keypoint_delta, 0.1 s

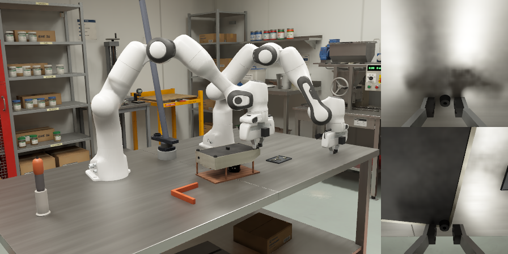R 288 407 1626, 1 100 0, 76 0 65, 23. L 738 523 1911, 0 100 0, 75 0 66, 28. Camera 1297, -1 19 98, 100 3 0

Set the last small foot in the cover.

R500500500 L500499500479501482521501518
